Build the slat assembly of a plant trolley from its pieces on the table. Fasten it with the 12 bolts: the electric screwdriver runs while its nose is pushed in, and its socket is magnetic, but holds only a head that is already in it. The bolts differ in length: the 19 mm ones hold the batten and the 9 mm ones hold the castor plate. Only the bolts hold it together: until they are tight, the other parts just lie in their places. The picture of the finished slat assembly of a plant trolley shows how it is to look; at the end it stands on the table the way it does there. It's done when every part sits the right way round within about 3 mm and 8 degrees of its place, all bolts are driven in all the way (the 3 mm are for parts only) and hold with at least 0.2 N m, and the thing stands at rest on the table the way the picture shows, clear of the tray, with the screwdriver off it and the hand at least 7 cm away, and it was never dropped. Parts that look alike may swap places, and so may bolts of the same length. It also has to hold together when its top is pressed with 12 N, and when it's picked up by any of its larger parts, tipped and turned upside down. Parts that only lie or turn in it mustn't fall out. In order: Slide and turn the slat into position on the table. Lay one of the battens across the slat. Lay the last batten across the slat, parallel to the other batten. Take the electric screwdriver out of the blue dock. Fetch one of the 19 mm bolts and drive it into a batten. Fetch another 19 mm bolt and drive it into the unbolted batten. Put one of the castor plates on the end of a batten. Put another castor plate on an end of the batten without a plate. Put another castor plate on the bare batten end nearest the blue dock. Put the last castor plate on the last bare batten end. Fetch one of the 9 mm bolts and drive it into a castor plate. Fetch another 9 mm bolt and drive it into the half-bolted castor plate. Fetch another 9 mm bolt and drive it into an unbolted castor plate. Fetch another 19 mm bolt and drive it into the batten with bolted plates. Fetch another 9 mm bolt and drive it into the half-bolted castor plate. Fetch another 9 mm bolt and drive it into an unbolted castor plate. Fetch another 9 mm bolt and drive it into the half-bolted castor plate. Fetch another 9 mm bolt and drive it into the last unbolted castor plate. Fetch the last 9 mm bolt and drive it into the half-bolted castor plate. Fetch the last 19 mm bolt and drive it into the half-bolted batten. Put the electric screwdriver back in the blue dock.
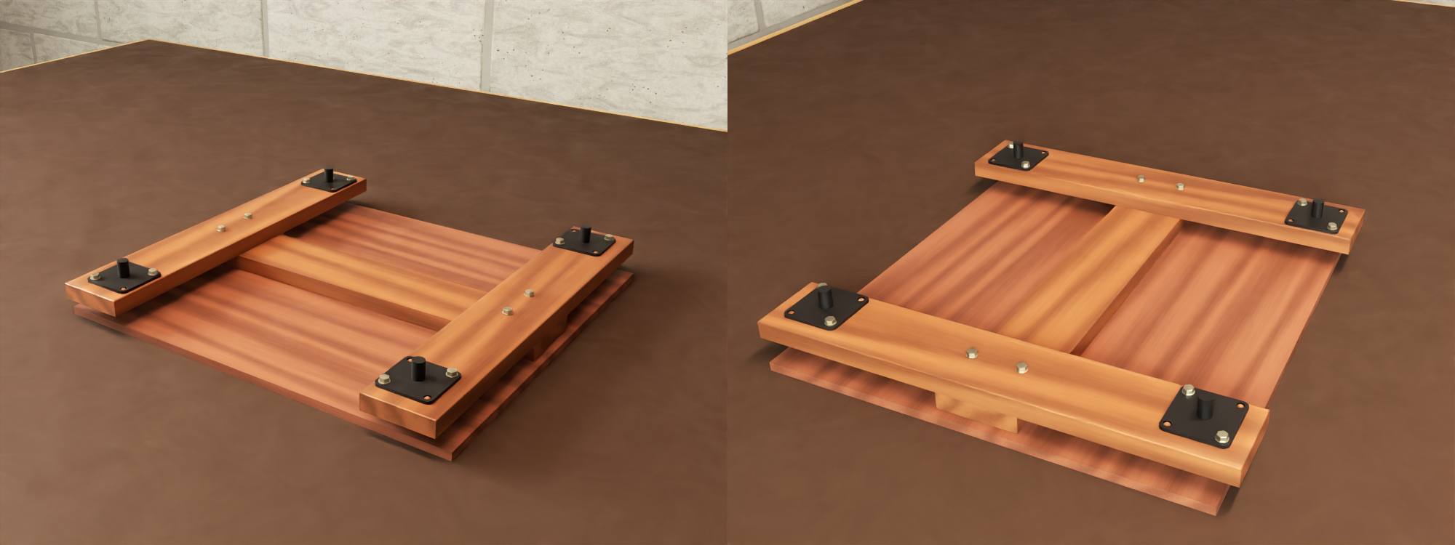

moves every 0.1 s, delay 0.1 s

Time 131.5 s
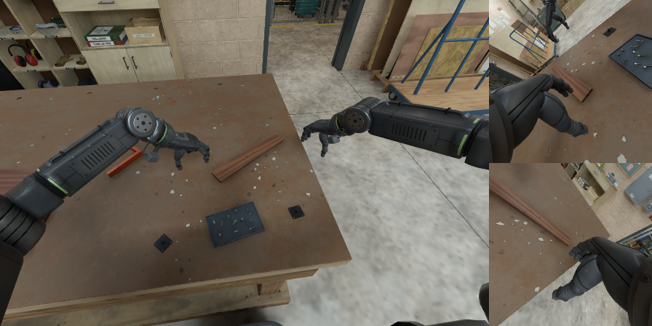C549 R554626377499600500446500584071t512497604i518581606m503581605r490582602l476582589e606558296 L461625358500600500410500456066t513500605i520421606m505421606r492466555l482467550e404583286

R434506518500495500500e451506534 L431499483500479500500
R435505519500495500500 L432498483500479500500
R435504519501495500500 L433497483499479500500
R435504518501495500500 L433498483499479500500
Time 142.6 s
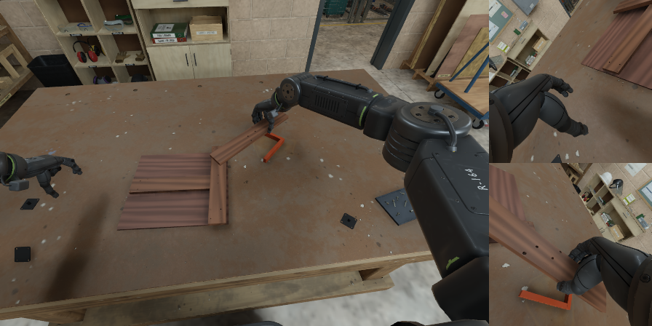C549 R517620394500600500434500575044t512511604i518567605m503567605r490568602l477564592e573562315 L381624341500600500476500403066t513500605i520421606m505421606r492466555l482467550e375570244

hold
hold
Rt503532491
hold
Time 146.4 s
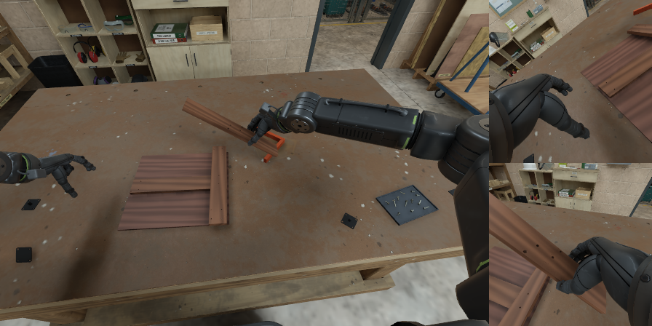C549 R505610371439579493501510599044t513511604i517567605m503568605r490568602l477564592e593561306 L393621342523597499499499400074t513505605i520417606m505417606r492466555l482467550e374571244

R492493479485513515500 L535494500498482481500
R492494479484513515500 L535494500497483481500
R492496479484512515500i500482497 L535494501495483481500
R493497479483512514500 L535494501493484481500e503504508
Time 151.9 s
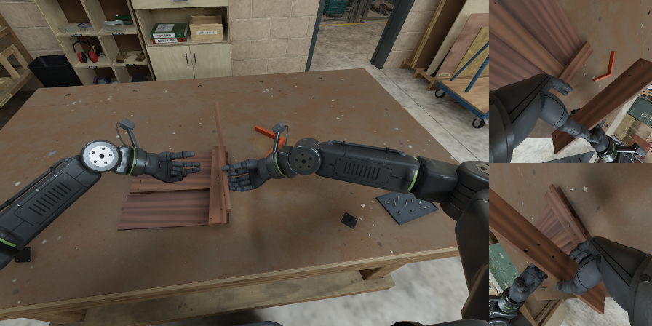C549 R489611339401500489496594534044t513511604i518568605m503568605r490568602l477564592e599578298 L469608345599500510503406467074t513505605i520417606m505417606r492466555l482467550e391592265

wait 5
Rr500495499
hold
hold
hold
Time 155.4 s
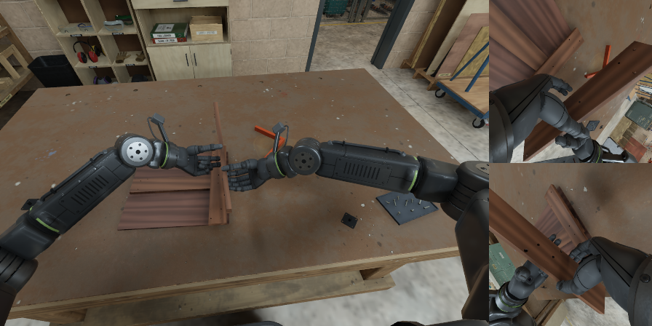C549 R489611339401500489496594534044t513511604i518568605m503568605r490568602l477564592e599577298 L486608350599499514504405469074t513505605i520417606m505417606r492466555l482467550e400595274

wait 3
Lt500499500m500501500
Lt500495500i500504500m500504500
hold
Lt500496500m500504500
Lt500496500i500503500m500504500
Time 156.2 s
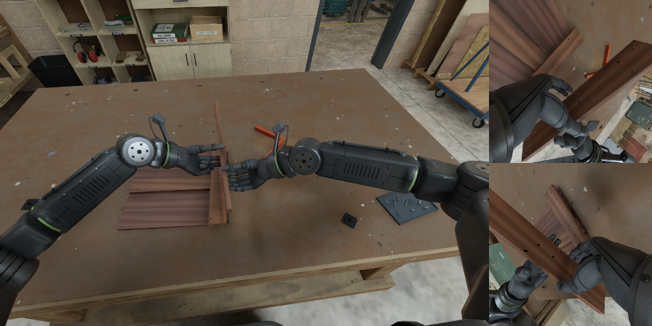C549 R489611339401500489496594534044t513511604i518568605m503568605r490568602l477564592e599578298 L486608350599499514504405469068t513501605i520420606m505420606r492466555l482467550e400595275

Lt500496500i500503500m500505500
Lt500496500
Lt500496500i500503500m500505500
Lt500496500i500503500m500505500
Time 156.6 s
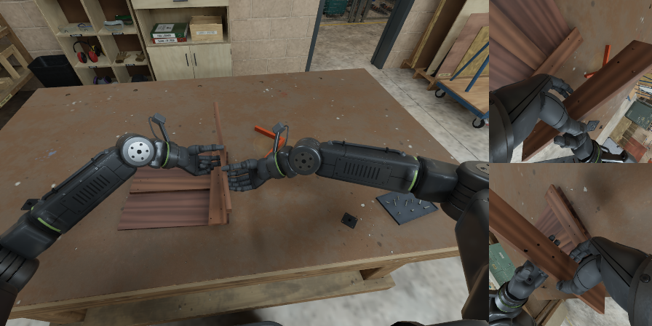C549 R489611339401500489496594534044t513511604i518568605m503568605r490568602l477564592e599578298 L486608350599499514504405469059t513497605i520424606m505425606r492466555l482467550e400595275

Lt500496500m500505500
Lt500496500i500503500m500505500
Lt500496500i500503500m500505500
Lt500496500i500503500m500503500
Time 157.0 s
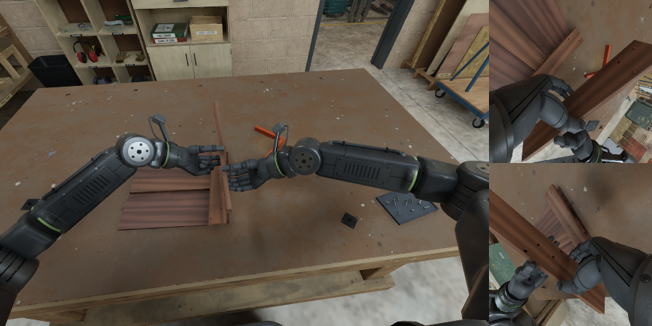C549 R489611339401500489496594534044t513511604i518568605m503568605r490568602l477564592e599578298 L486608350599499514504405469049t513492605i520428606m505431606r492466555l482467550e400595275

Lt500501500i500503500m500500499
Li500504500
hold
Li500504500
Rt501532491 Lt500497500i500501500m500501500
Lt501484498i499507499m500507499r500500499l500500499
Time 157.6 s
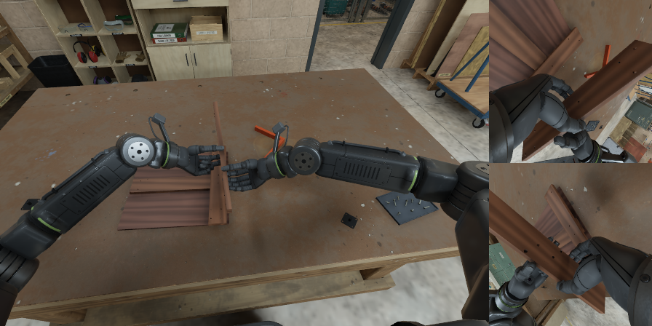C549 R489611339401500489496594534044t512511604i518567605m503568605r490568602l477564592e599578298 L486608350599499514504405469048t513493605i520432606m505431605r492466555l482467550e400595275

Lt502473495i499513498m500513497r500500497l500500498
Lt502469493i499516497m499515496
Ll501500498
Rt501528493i500484498m500491498r501496500 Lt502468492i498518497m499517496r500500498l501500498
Rt500512498i500493499m500496499r500498500 Lr500500498
Rt500499500i500501500m500501500r500501500 Lr500500498l500500498
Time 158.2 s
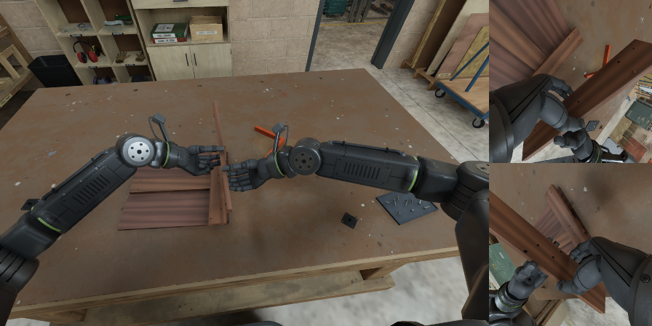C549 R489611338401500489496594534044t512511604i518568606m503568605r490568602l477564592e599578298 L486608350599499514504405469044t512490605i520433605m505433605r492466552l483467547e400595275

Rt500499500i500501500l500501500 Lr500500498l500500498
Rt500499500i500502500m500502500r500502500l500503500 Lt503467491i499517496r500500498
Rt500499500i500502500m500502500r500503500l500504500 Lr500499498l500499498
Rt500496500i500504500m500505500r500505500l500506500
Rt500490500i500509500m500509500r500510500l500512499
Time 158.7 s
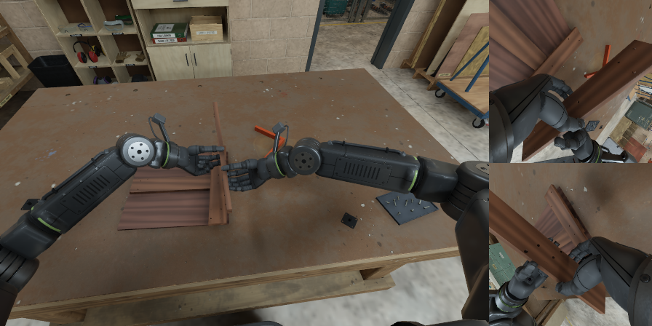C549 R489611339401500489496594534049t512508604i518570606m503570605r490570602l477566592e599577298 L486608350599499514504405469043t512490605i520433605m505433605r492466549l483467544e400595275

Rt500487500i500514500m500514500r500514500l500515497 Lr500499499
Ri500511500m500510500r500510500l500512496 Ll500499499
Rt500495500i500504500m500505500
Ri500499500 Lr499499499
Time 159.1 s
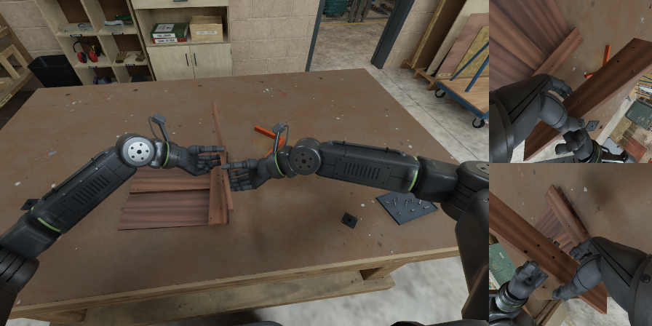C549 R489611339401500489496594534074t512496604i518584606m503583606r490583603l477581590e599577298 L486608350599499514504405469043t512489605i520433605m505433605r492465548l483466543e400595275

hold
R506499500
R514498501
R527498503
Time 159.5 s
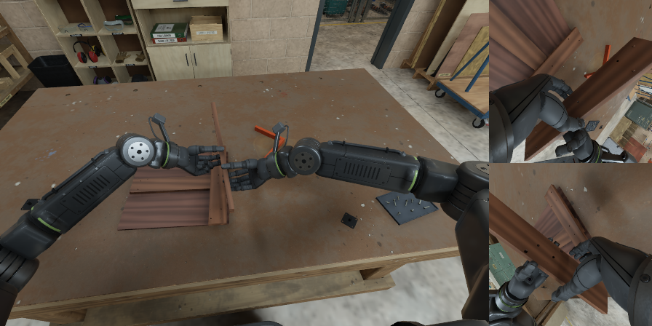C549 R490611339401500489496594534075t512495605i518583606m503583606r489584602l477581589e599577297 L486608350599499514504405469043t512489605i520433605m505433605r491464547l482465542e400595275

R538499504
R544500505
R545499505
R539499503
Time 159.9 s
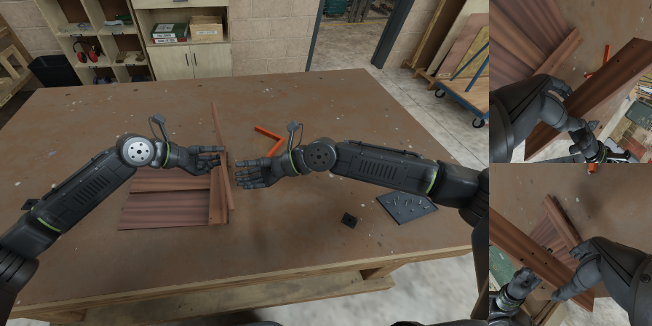C549 R500611340401500489496594534075t512495605i518583606m503583606r490584602l477581589e605577292 L486608350599499514504405469043t512489605i520433605m505433605r491464547l482465542e400595275

R530499502
R519499500
Lt502468491
hold
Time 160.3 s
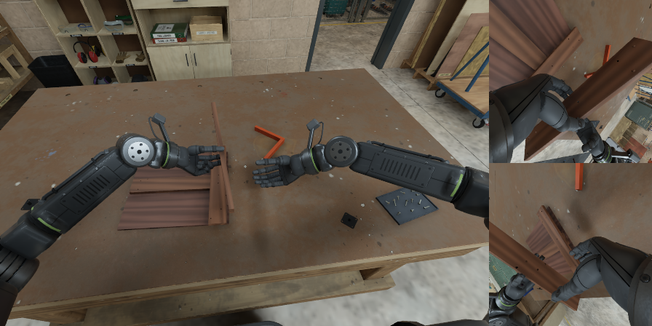C549 R510611341401500489496594534075t512495605i518583606m503583606r490584602l477581589e610576287 L486608350599499514504405469043t512489605i520433605m505433605r491464547l482465542e400595275

hold
hold
Lm500517495
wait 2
Li499517497
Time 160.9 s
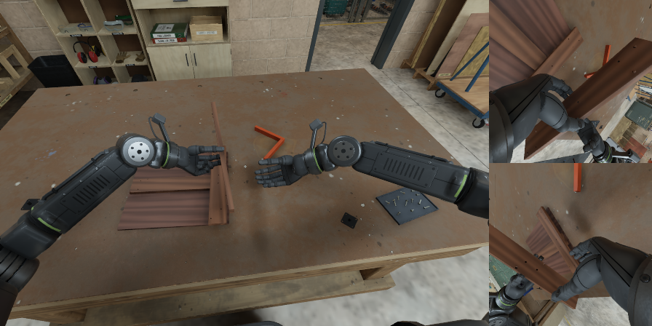C549 R511611341401500489496594534075t512495605i518583606m503583606r490584602l477581589e610575286 L486608350599499514504405469043t512490604i520433605m505433605r491464547l482465542e400595275

Lt503468492
hold
hold
Lt504468491
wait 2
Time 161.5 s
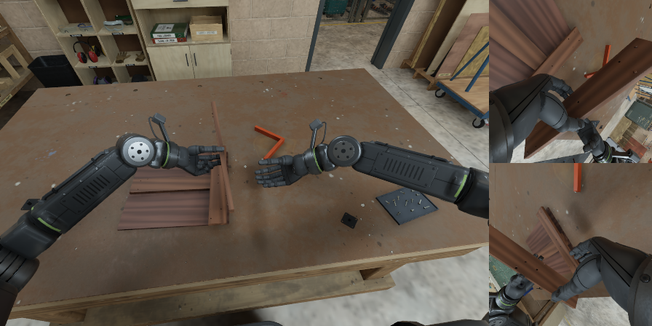C549 R511611341401500489496594534075t512495605i518583606m503583606r490584602l477581589e610575286 L486608350599499514504405469043t512490604i520434605m506433605r491464547l482465542e400595275

hold
hold
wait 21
Lt504468492
hold
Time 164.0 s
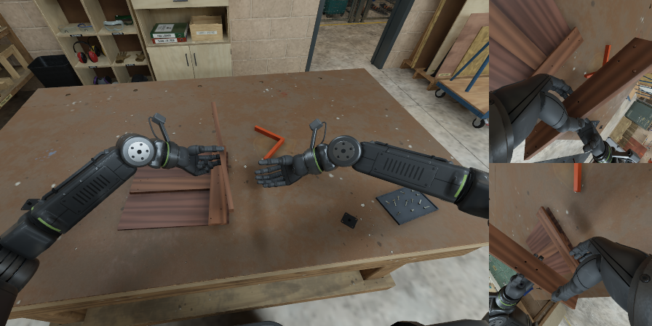C549 R511611341401500489496594534075t512495605i518583606m503583606r490584602l477581589e610575286 L486608350599499514504405469043t513489604i520433605m506433605r491464547l482465542e400595275

hold
hold
hold
hold
hold
Lt502468492
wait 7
